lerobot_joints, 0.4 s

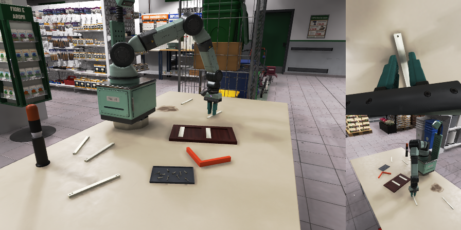R joints -32 61 14 94 -27 28 -11, 378 309 28, 0 0 -100, -96 27 0, 22. Camera 700 -980 450, -39 86 -32, 91 41 0
{"j1.pos": -32.0, "j2.pos": 61.5, "j3.pos": 13.9, "j4.pos": 94.2, "j5.pos": -27.4, "j6.pos": 27.8, "j7.pos": -10.9, "grip.pos": 24}

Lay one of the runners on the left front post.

{"j1.pos": -32.1, "j2.pos": 61.9, "j3.pos": 13.7, "j4.pos": 94.1, "j5.pos": -27.5, "j6.pos": 27.5, "j7.pos": -10.9, "grip.pos": 28}
